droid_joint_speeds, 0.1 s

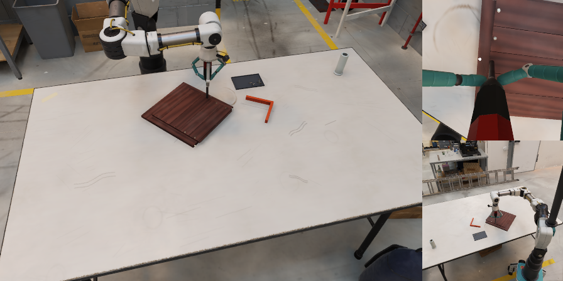R joints 76 68 -71 101 -96 95 -20, 488 -339 863, -4 -1 -100, -62 -78 3, 18, tips 0 -16 166, 14 6 166, -14 6 166. Torso joints 297. Base. Camera 903 -1390 1783, -23 61 -76, 93 36 1

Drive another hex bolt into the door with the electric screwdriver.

[-0.03, 0.01, -0.01, 0.00, -0.02, -0.04, -0.01, 0.98, 0.000, 0.000, 0.000, 0.000, 0.000, 0.000, 0.000, 0.000, 0.000, 0.000, 0.000, 0.000, 0.00]
